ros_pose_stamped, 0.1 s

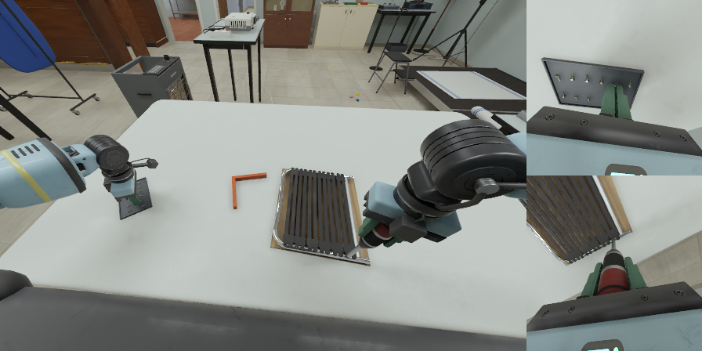R 356 -210 173, -3 2 -100, -34 -94 -1, 37. L 481 461 17, -9 14 -99, -87 -49 0, 2. Base. Head 5 50. Camera 199 7 524, 65 5 -76, 8 -100 0
right_pose: {position: {x: 0.3560, y: -0.2096, z: 0.1733}, orientation: {x: -0.985, y: 0.172, z: 0.018, w: 0.008}}
right_gripper: {position: 0.0373}
left_pose: {position: {x: 0.4809, y: 0.4610, z: 0.0165}, orientation: {x: -0.861, y: 0.501, z: 0.074, w: 0.041}}
left_gripper: {position: 0.0019}
base: {forward: 0.0000, left: 0.0000, turn_left: 0.000}
head: {pan: 0.085, tilt: 0.867}

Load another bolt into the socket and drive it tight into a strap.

right_pose: {position: {x: 0.3560, y: -0.2096, z: 0.1696}, orientation: {x: -0.985, y: 0.172, z: 0.018, w: 0.008}}
right_gripper: {position: 0.0251}
left_pose: {position: {x: 0.4811, y: 0.4610, z: 0.0159}, orientation: {x: -0.861, y: 0.501, z: 0.074, w: 0.041}}
left_gripper: {position: 0.0000}
base: {forward: 0.0001, left: -0.0001, turn_left: 0.000}
